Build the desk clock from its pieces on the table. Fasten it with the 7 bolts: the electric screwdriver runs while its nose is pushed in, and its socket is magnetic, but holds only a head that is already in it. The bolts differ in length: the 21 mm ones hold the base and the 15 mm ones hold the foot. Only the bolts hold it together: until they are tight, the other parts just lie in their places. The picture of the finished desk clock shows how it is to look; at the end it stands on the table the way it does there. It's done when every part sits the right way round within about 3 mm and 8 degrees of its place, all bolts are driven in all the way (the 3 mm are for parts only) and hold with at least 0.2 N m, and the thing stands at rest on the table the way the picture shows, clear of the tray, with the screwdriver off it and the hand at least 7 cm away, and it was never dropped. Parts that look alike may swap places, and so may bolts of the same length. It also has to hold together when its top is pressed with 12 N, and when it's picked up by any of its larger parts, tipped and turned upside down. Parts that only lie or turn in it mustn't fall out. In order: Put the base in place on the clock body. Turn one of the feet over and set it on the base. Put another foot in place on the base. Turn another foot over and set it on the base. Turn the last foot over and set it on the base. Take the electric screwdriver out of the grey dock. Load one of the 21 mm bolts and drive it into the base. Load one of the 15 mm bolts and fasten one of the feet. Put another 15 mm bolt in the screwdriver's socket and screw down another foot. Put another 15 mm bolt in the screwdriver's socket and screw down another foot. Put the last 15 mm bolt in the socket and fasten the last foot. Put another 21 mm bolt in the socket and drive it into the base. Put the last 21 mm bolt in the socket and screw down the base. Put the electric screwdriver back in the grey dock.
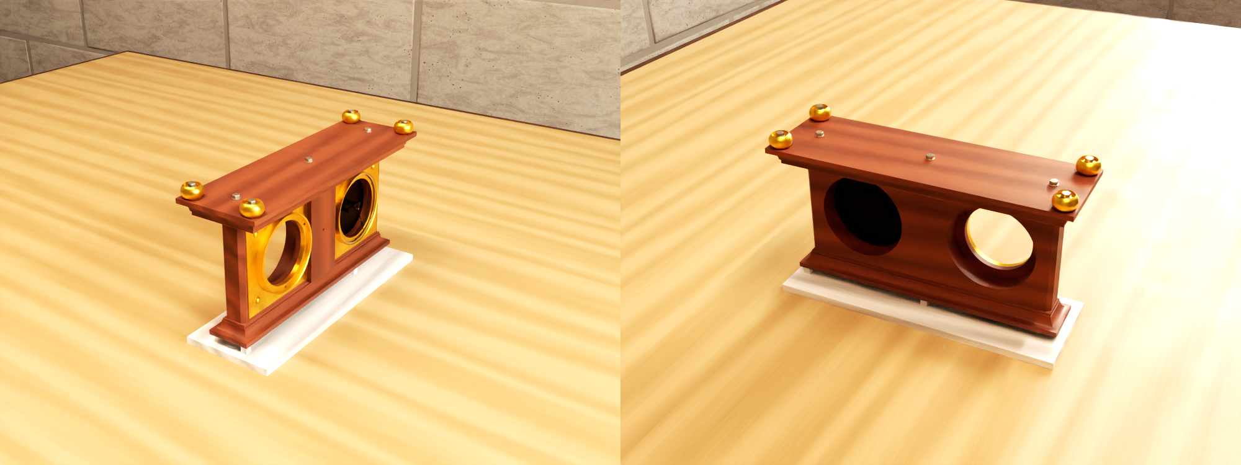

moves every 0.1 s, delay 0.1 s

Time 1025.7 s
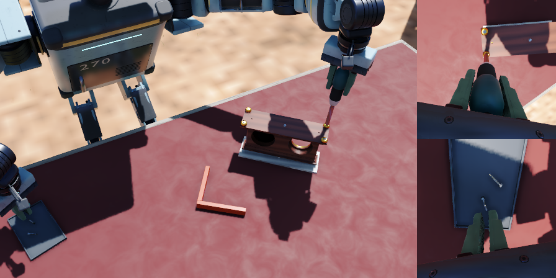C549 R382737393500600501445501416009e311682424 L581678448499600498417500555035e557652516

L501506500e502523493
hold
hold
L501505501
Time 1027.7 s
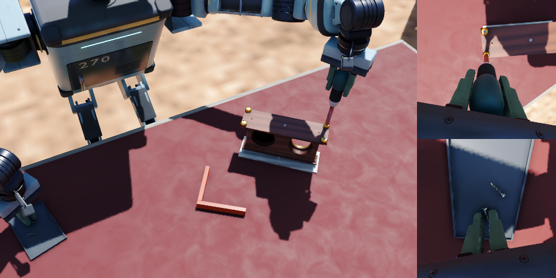C549 R384741392500600501445501416009e314683423 L581679448499600498417500555035e557657514

R501502499
R501502500
R500503500
R500503500
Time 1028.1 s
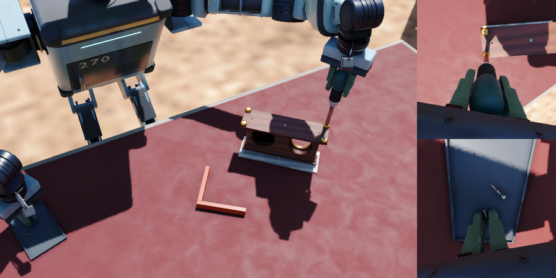C549 R384742392500600501445501416009e314683423 L581679448499600498416500555035e557657514

R501500500
hold
hold
hold
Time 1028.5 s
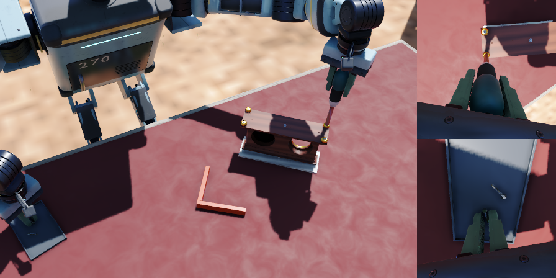C549 R384742392500600501445501416009e314683423 L581679448499600498417500555035e557657514

hold
hold
R500500499500500500491
L501506500
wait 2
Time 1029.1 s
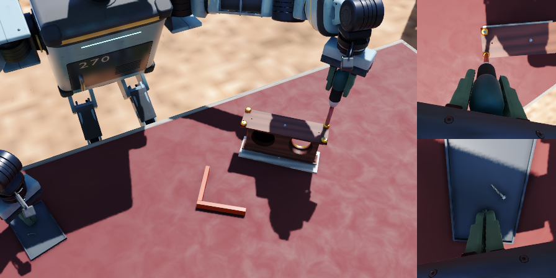C549 R384742392500600501445501416002e314683423 L581679448499600498417500555035e557657514

hold
hold
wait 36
L501505500501499500500
L500503500501497500500
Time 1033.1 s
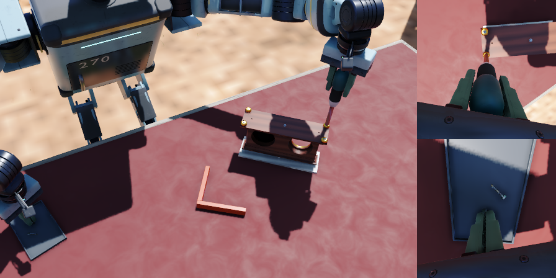C549 R384742392500600501445501416002e314683423 L581679448499600498417500555035e557657514

R501499500 L500501500501495500500
R500494500 L500496500e500494502
R502488501500499499500e499496500 L500490500
R507482502502496496500 L498479500500499500500e496480499
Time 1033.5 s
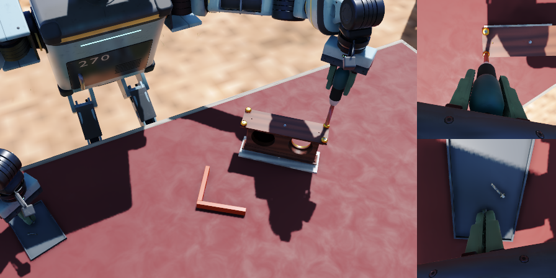C549 R384740391500600500445501416002e314682423 L581677448499600498414500551035e557656514

R514480505504493491500 L492471498500497500500e494474498
R524479506505489484500e499498500 L476468493499493499500e493474499
R531487510507485480500 L463481489500489500500e494482498
R536489510507484477500 L456487486500487500500e494482498
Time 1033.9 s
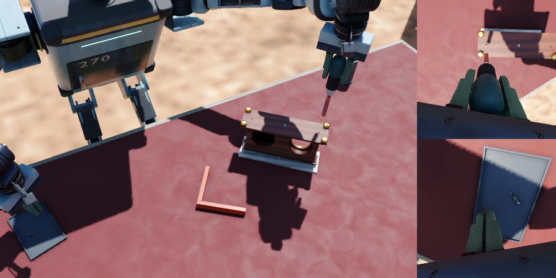C549 R392733394517598508459515410002e313681423 L574668446500600499410500544035e555647513

R538489509506484475500 L452490483500487500500e492479498
R538492511505485475500 L450497485500487500500e492485495
R539492511503486475500 L450498485500488501500
R540493511501487475500 L451500484500489501500e491494486
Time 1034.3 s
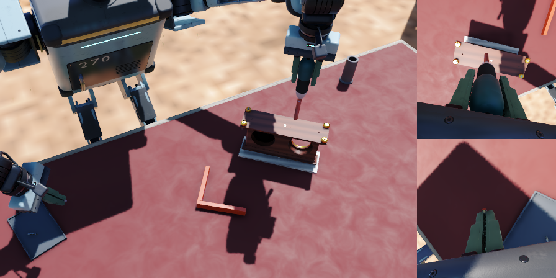C549 R409728399547585524490532406002e315684423 L554664439500600498403501526035e552639511

R541493511500488475500 L449500483500490500500
R540494511500489475500 L449502484500492500500
R540493511500490475500 L450504484500493501500e487496481
R541493511499492476500 L450506483500494501500
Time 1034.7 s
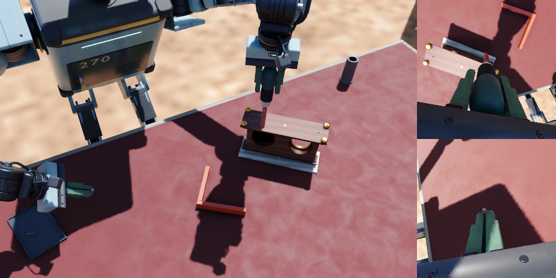C549 R427725404570562536520531407002e320692421 L531665432500600498401500512035e548637504

R542494511498493476500 L449507483500496500500
R542494511497494477500 L450508483500498500500e482496477
R543495512497495478500 L452510484
R544495512497497479500 L458514486
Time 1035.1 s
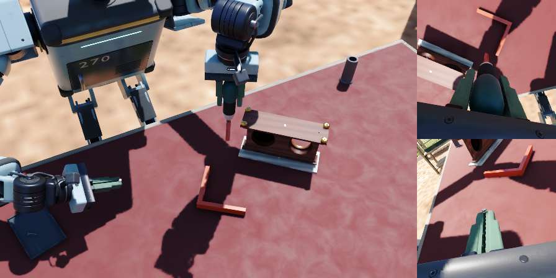C549 R445721409583536542539518409002e330704421 L509668424500600498400500506035e540635494

R545496512497498481500 L467520490
R547495512497498484500 L480521494e495506493
R549496512498499488500 L490520497
R551497512499500493500 L497514499
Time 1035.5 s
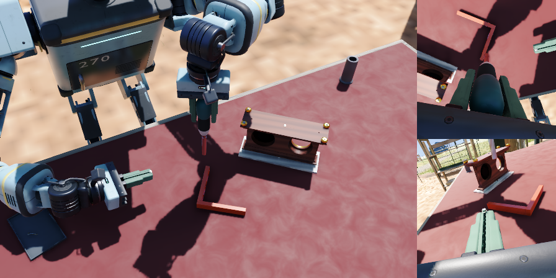C549 R466720414588514545545503411002e346717423 L497678420500600499400500506035e535637486

R551497512499500496500 L500509500
R546499511 L501504501
R539500510e533498495
R531500508 L499499500
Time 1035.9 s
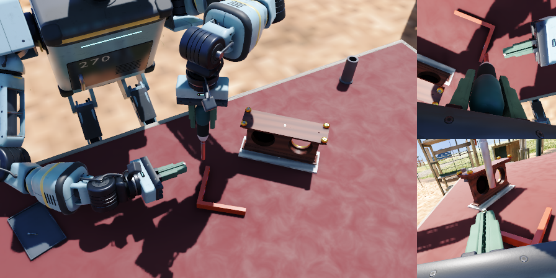C549 R487719419589509545546500411002e365721423 L497681420500600498400500507035e535639486

R524500505
R516499503 L500498501499500500500
R509500502
R504500501 L500499500
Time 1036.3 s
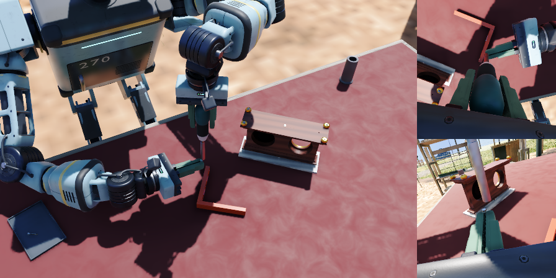C549 R496719422589509545545500411002e375720422 L497681420500600498400500506035e535640486

hold
hold
hold
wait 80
L500500501500501500500
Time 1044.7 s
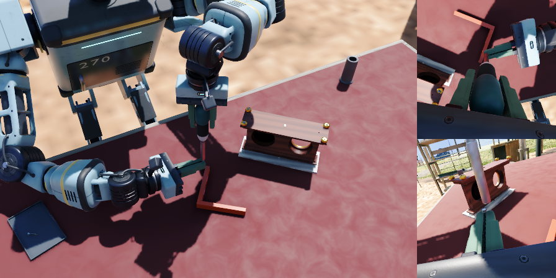C549 R497719422589509545545500411002e376720422 L496681420500600498400500506035e535640486

L500502503500507500500
L500505504500514500500
L500507504500518500500
L500507503500518500500
